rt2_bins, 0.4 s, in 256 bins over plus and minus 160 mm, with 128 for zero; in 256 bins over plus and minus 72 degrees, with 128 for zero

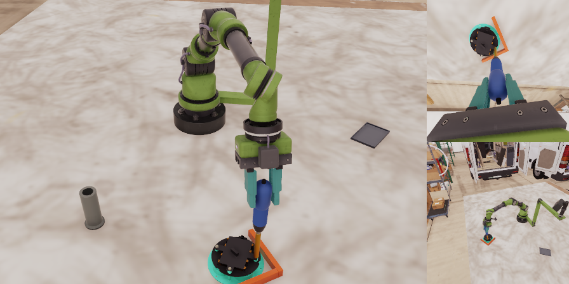R 573 218 216, 28 7 -96, -30 95 -1, 35. Camera 1184 208 787, -80 -11 -59, -13 99 0

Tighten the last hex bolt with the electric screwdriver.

0 128 128 127 128 128 128 255
